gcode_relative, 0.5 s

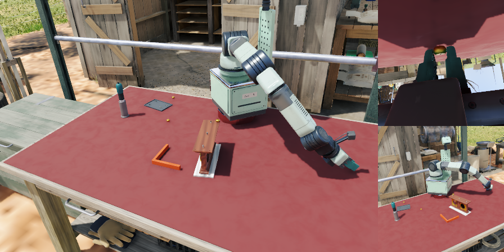R -212 579 26, -76 14 -64, -18 -98 0, 17. Camera 602 1271 760, -22 -84 -50, -95 29 -7

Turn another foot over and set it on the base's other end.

G91 G1 X47.8 Y-18.3 Z45.7 A-2.0 B-10.0 C-4.0 S15.8
